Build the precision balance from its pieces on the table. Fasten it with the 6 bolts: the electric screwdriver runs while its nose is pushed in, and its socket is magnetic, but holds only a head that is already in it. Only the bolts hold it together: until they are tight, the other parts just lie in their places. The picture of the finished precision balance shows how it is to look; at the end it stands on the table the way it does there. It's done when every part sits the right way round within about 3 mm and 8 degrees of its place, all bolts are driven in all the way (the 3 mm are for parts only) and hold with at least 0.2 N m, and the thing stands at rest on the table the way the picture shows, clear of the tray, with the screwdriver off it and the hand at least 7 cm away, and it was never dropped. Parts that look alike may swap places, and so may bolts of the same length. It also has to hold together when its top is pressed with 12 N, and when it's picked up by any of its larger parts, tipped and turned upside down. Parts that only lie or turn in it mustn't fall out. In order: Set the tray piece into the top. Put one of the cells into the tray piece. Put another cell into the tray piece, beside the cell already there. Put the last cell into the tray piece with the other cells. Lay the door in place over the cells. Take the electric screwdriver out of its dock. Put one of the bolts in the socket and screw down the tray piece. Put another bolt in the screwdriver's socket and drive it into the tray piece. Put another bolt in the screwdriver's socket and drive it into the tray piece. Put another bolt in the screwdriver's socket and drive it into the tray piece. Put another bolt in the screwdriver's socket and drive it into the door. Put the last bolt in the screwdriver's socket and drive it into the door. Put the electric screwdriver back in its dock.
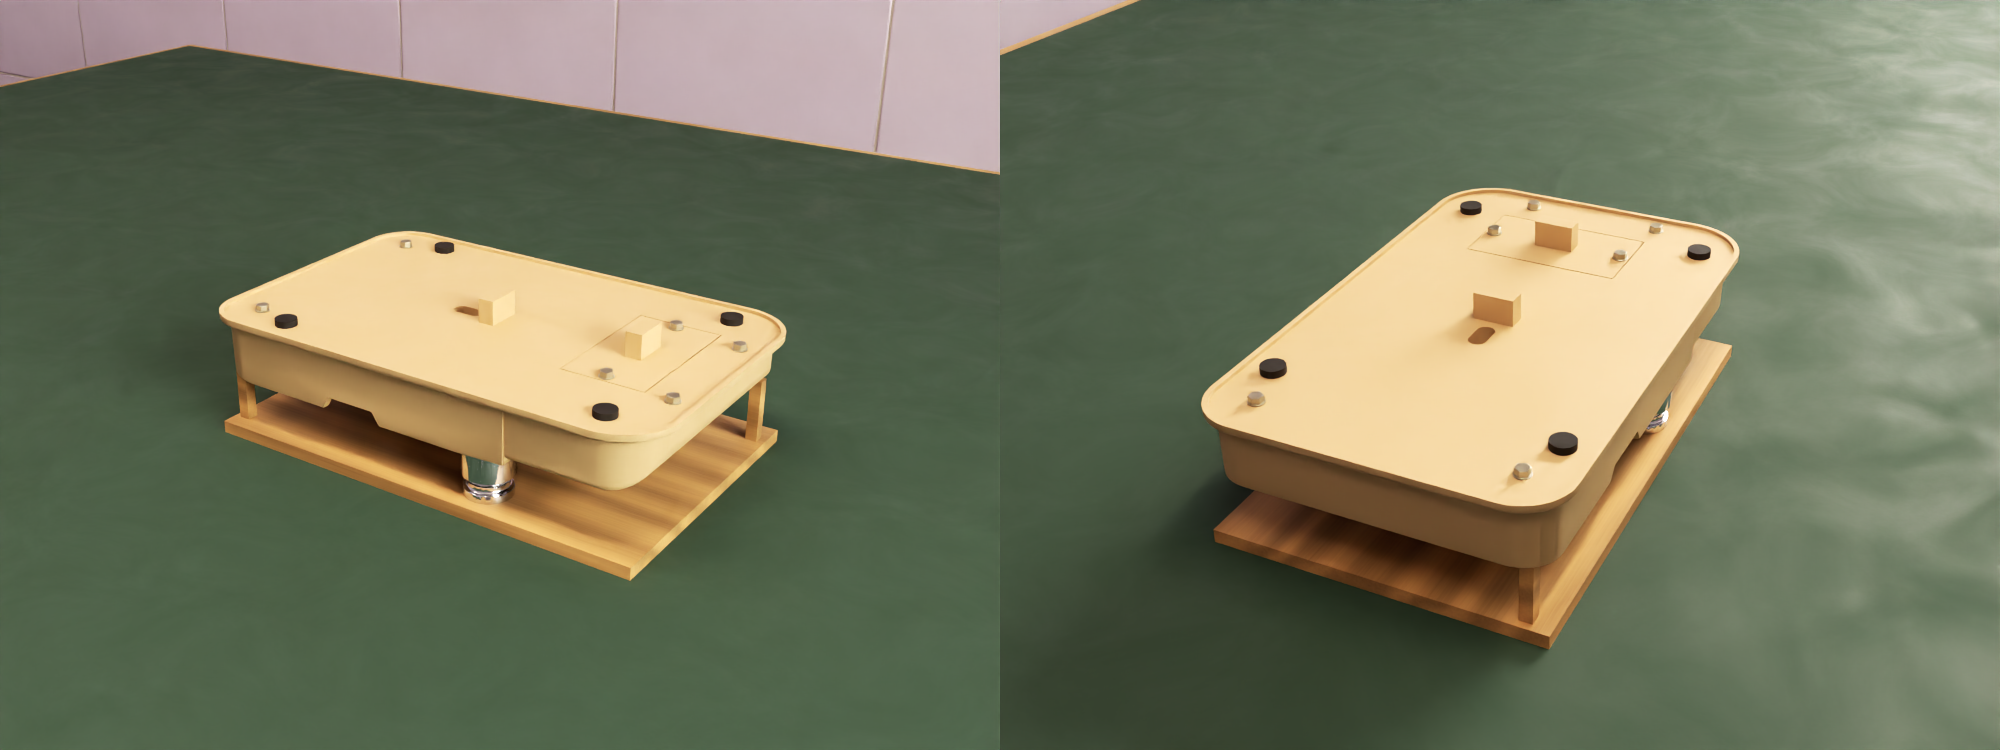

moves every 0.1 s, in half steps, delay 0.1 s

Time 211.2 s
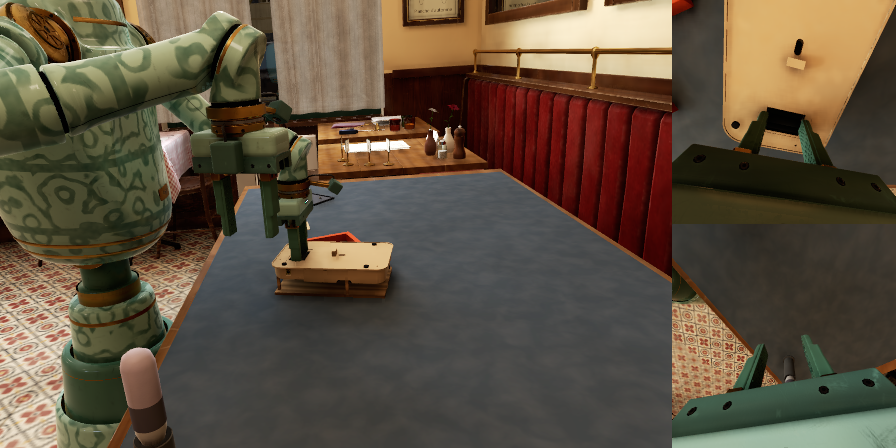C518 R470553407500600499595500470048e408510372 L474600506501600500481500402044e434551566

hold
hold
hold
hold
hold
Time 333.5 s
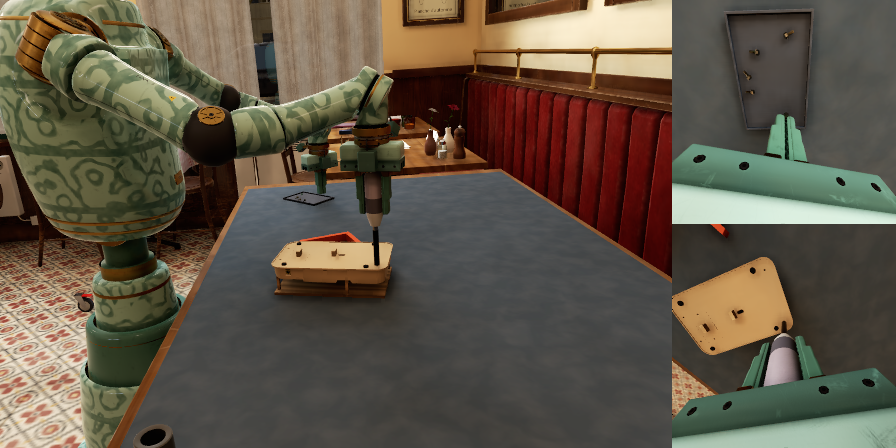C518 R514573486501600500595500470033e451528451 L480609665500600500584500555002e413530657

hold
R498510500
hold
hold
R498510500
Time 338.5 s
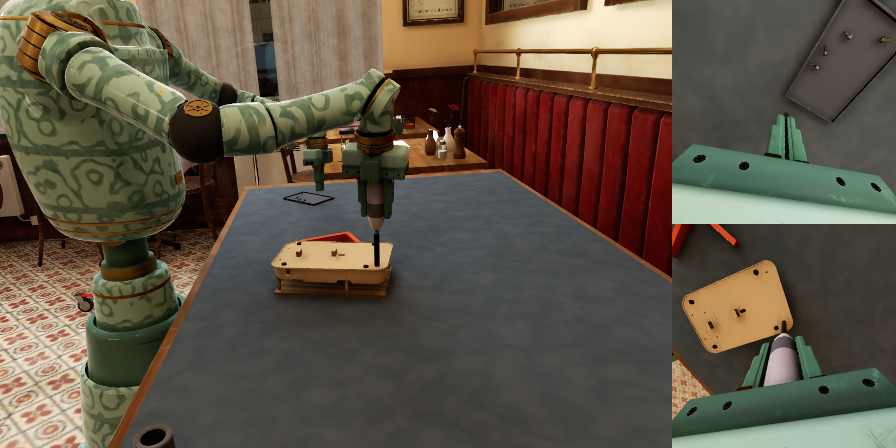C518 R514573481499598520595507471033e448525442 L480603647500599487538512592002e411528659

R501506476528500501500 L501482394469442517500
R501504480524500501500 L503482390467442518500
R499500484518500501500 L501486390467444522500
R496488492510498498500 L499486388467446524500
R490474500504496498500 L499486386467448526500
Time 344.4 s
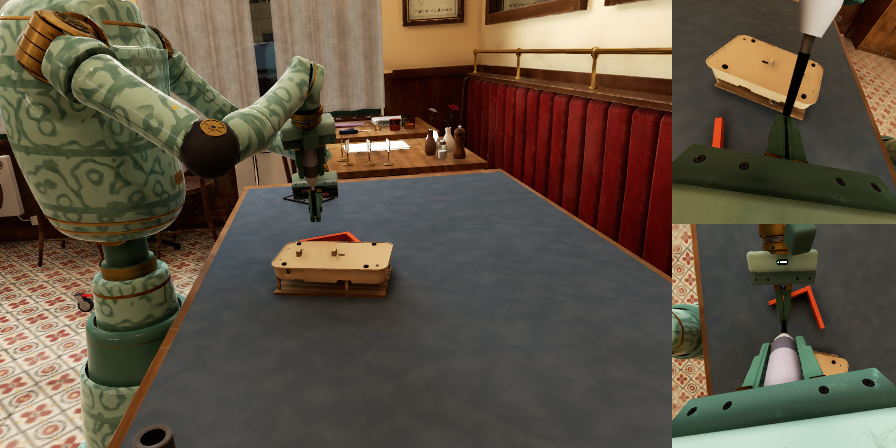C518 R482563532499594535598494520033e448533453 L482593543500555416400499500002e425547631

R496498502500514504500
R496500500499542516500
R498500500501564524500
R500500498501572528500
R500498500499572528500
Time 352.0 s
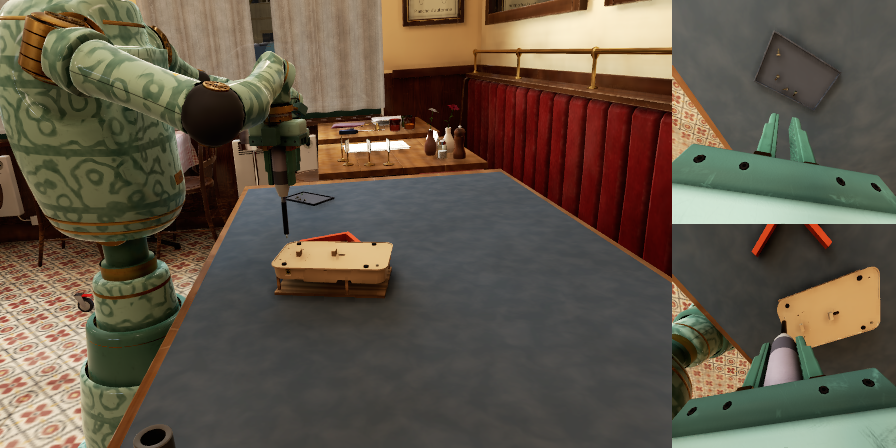C518 R468564517499600501595501470033e453519446 L459590664500600496585498448016e389518670

L493564528506536498500
L495562520502524498500
R498498498500498500500 L497554514502512498500
L500544510502506500500
L502528504
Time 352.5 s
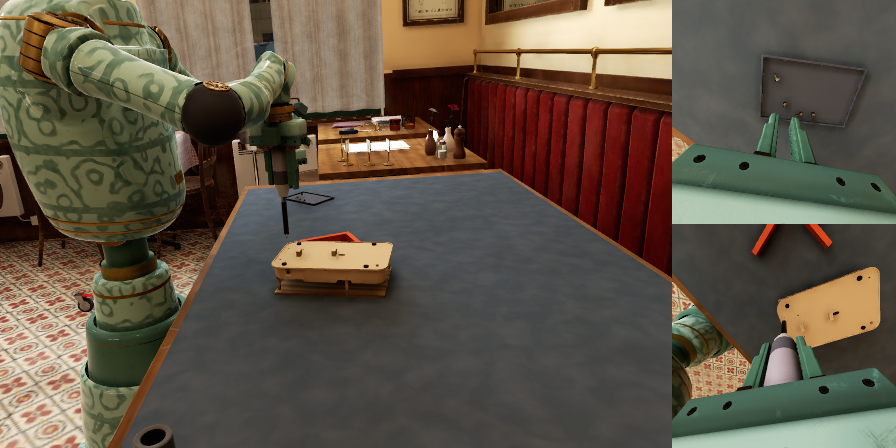C518 R468564517499600500595501470033e453519446 L457607672500600500566500425016e389527666

L500512500
hold
hold
L500498500
hold
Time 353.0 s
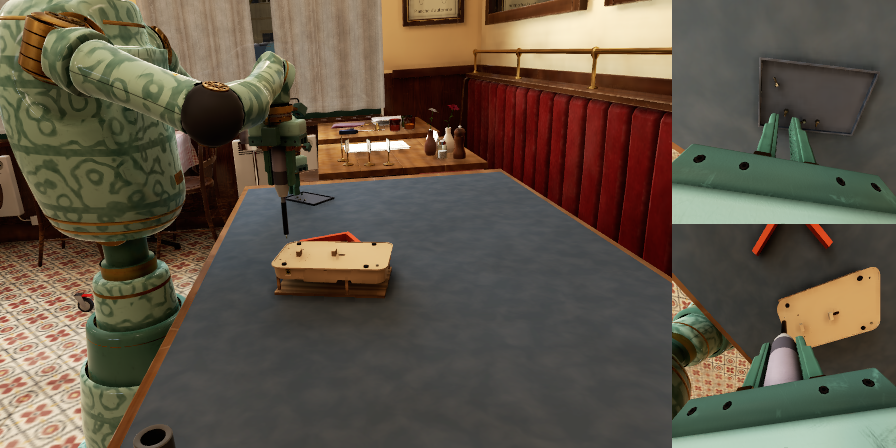C518 R468564517499600500596501471033e453519446 L457611672500600500565500424016e390530665

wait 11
L500500500500500500493
L498504500
L498506498500502498500
L498508498
L498508498
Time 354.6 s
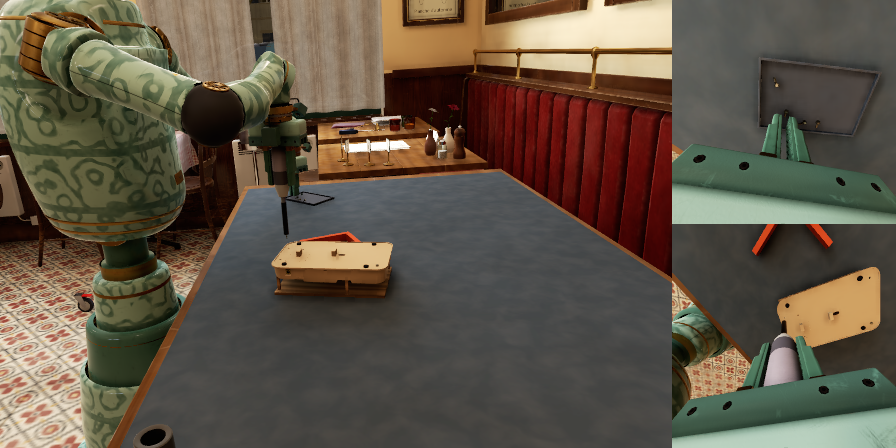C518 R468564517499600500596501471033e453519446 L457611672500600500565500424008e390530665

L498510498
L498508500
L500506500500502500500
L500506500
hold
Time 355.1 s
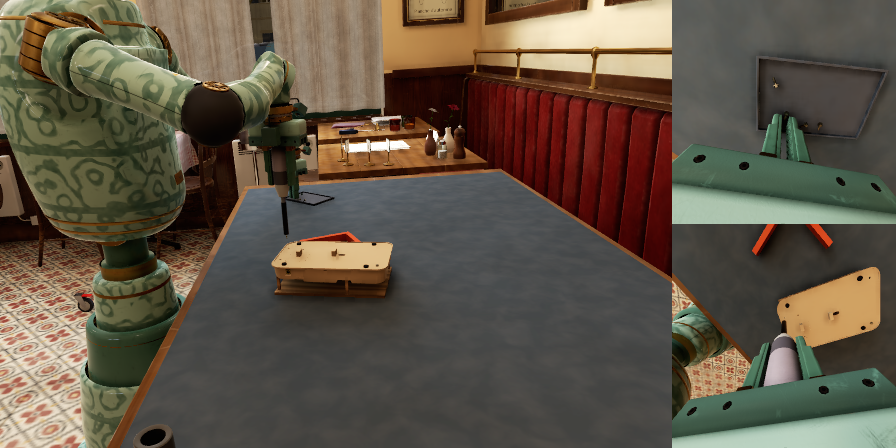C518 R468564517499600500596501471033e453519446 L457614672500600500564500423008e390532664

L498502500
L498502500
L500498500
hold
hold
L498500500
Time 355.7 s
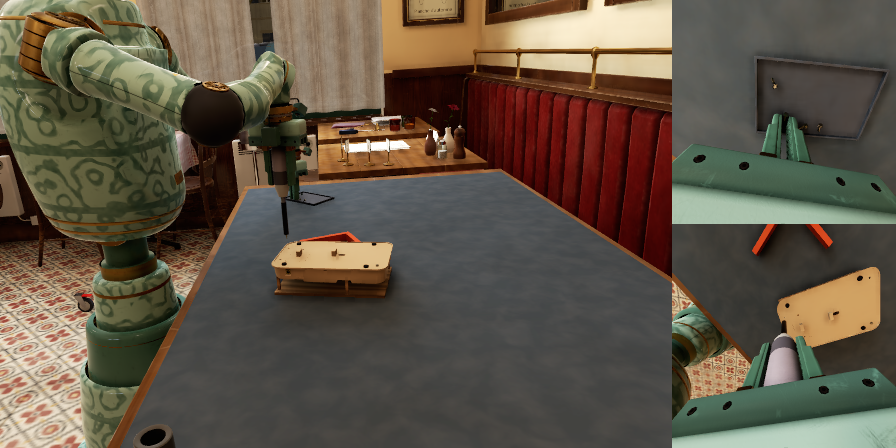C518 R468564517499600500596501471033e453519446 L457615672500600500564500423008e390532664

hold
hold
hold
hold
hold
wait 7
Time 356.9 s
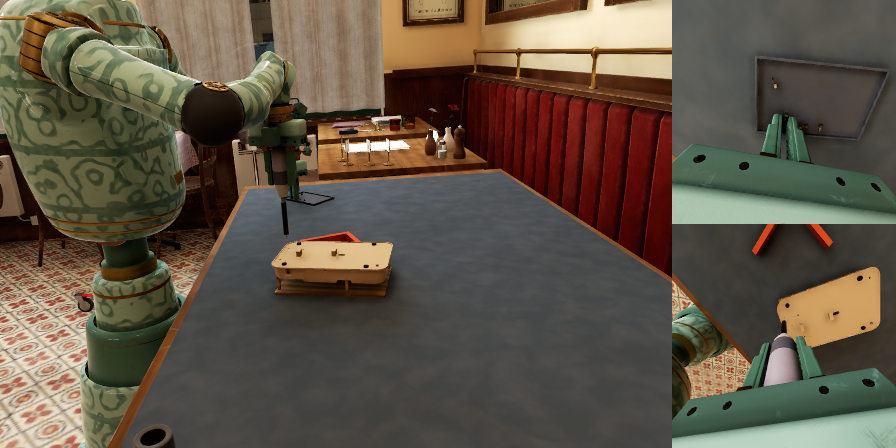C518 R468564517499600500596501471033e453519446 L457615672500600500564500423008e390532664

hold
L498498498500500500503
R500506500 L498498498500500500503
R500514500 L500500500500500500489
R502518502
R502518502500500498500
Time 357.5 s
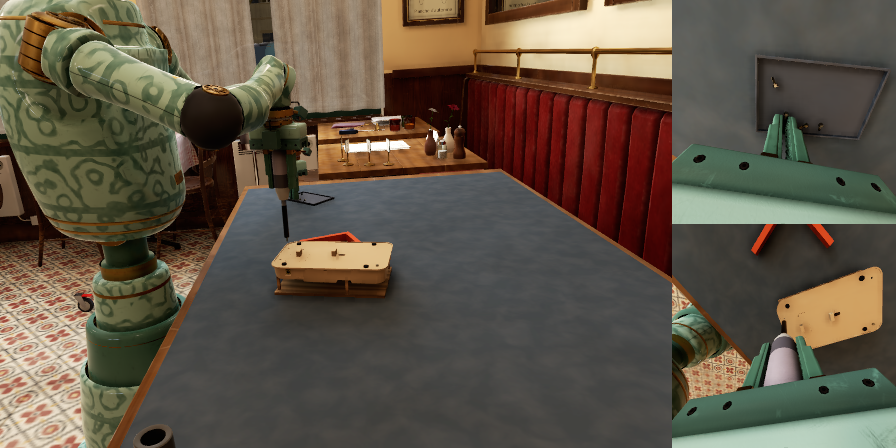C518 R468566517499600500596501471033e452520446 L457615672500600500564500423006e390532664

R500514502
R500508502
R500506502
R498504500
L498498500
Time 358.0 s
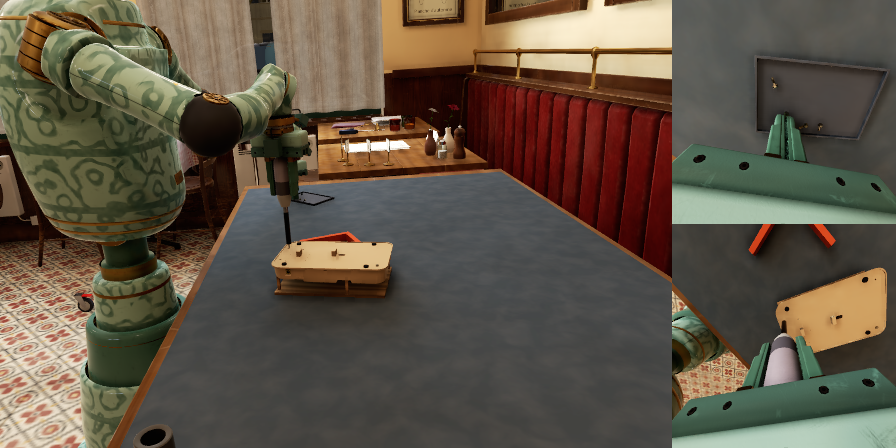C518 R468570518500600500596500471033e451523447 L457615672500600500564500423002e390532664

L498494500
L500486500
L500478500
L498476500
L498478500
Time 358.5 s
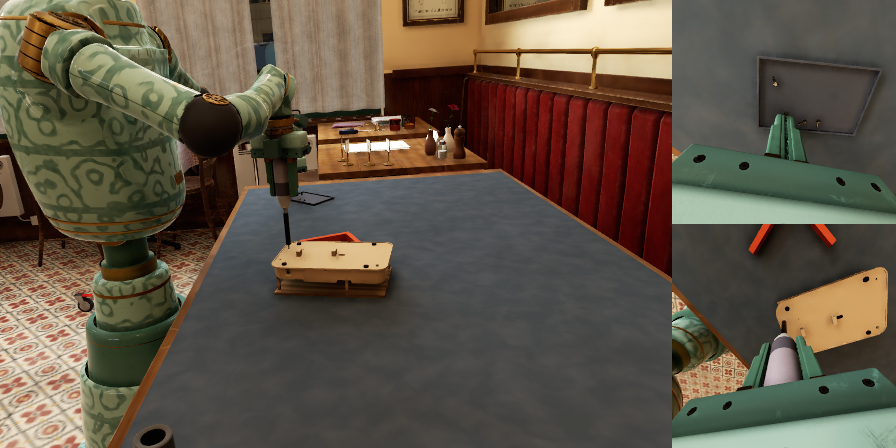C518 R468570517500600500596500471033e451523447 L457611672501600500564500423002e390530665

hold
L500496500
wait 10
R500498500
R500500500
R500500500
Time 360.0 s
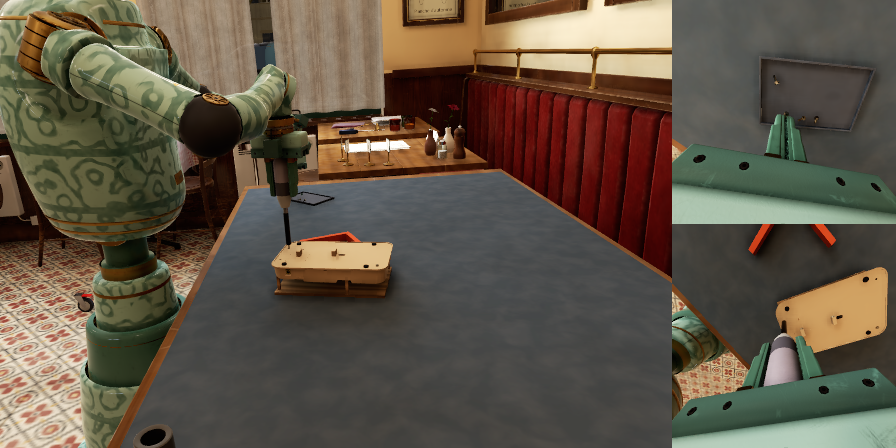C518 R468570517500600500596500471033e451523447 L457609672500600500564500423002e389528666

hold
R498500502
hold
R496500500
R496500496
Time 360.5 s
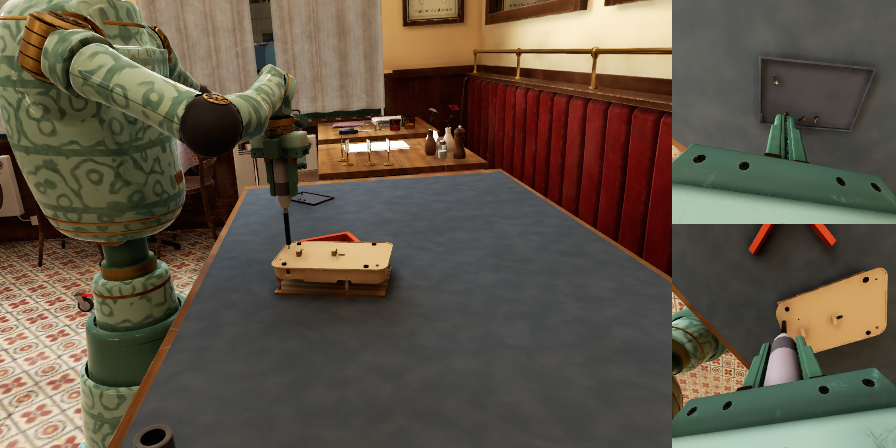C518 R468570518500600500596500471033e451523447 L457609672500600500564500423002e389528666

R498500496
R502498496
R504498498
R504500502
hold
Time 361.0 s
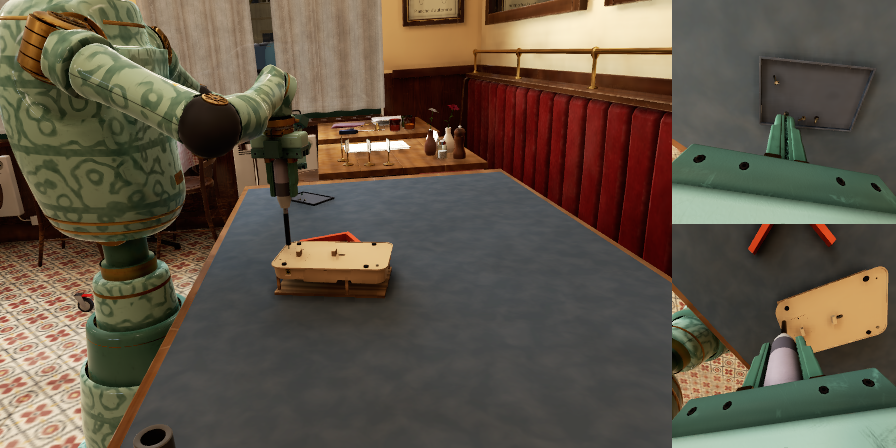C518 R468570517499600501596501471033e451523447 L457609672500600500564500423002e389529666

R500498504
R498496504
R496498502
R496498500
R498500498
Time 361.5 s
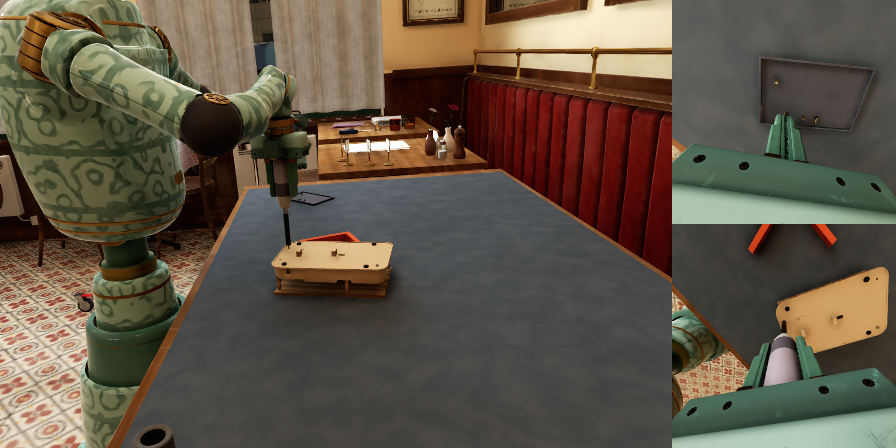C518 R468571518500600500596500471033e451523447 L457609672500600500564500423002e389528666

hold
R500498500
hold
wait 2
R500498500
R500502500
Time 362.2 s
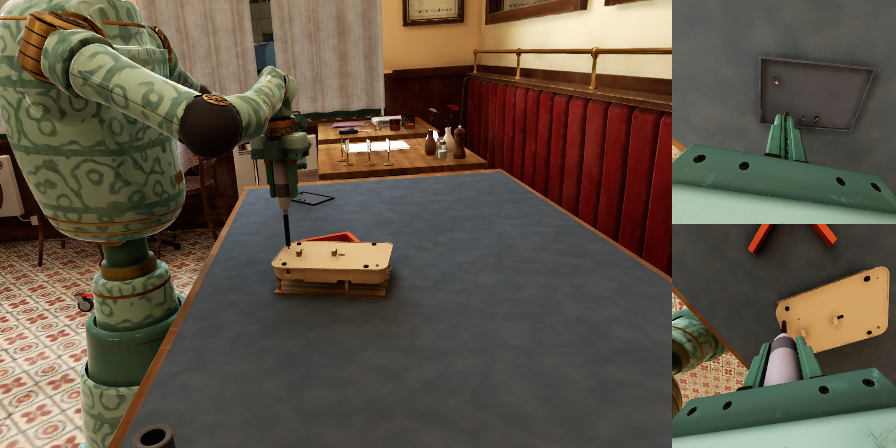C518 R468571517500600500596500471033e451524447 L457609672500600500564500423002e389528666

R500506500
R500508500
R500510500
hold
hold
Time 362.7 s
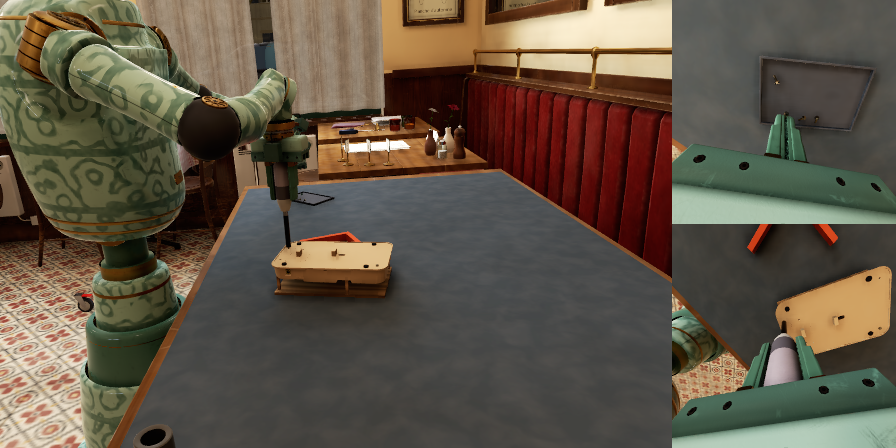C518 R468572517500600500596500471033e451524447 L457609672500600500564500423002e389528666

R500506500
R498508500
hold
R500508500
hold
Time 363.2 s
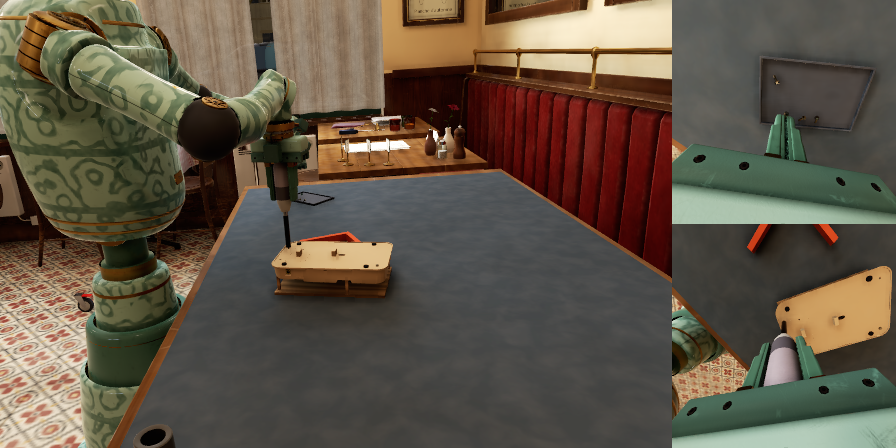C518 R468572517500600500596500471033e451525447 L457609672500600500564500423002e389529666

hold
R500508500
hold
hold
R500508500
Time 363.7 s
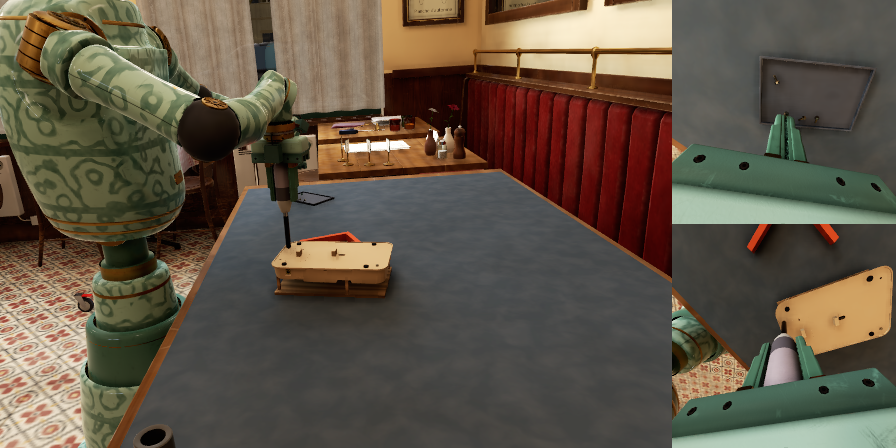C518 R468573517500600500596500471033e451525447 L457609672500600500564500423002e389529666

hold
hold
R498508500
hold
R500508500
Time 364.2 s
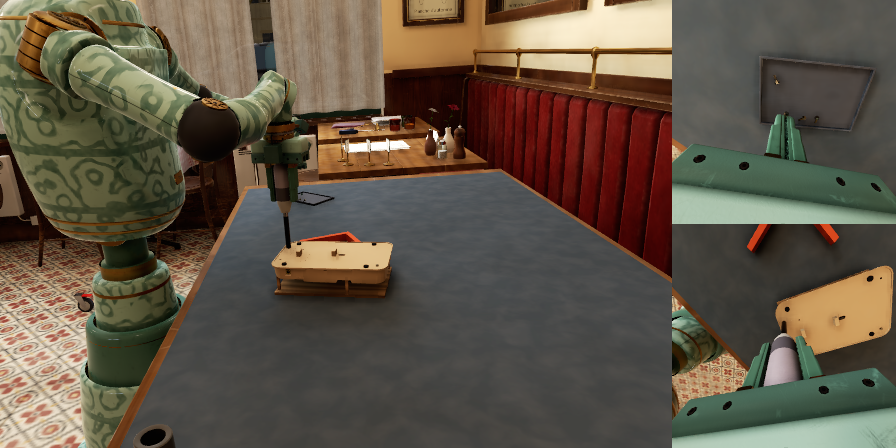C518 R468573517500600500596500471033e451525447 L457609672500600500564500423002e389528666

R500508500
hold
hold
R500508500
hold
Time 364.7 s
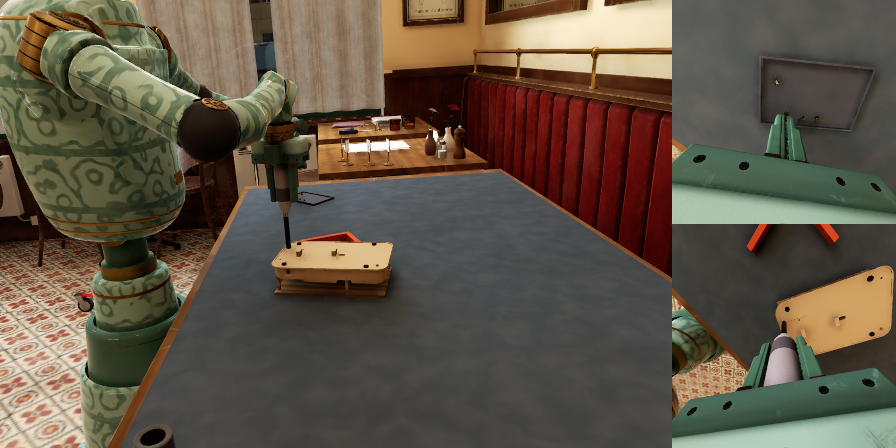C518 R468573517500600500596500471033e450525447 L457609672500600500564500423002e389528666

R500508500
hold
hold
R500510500
hold
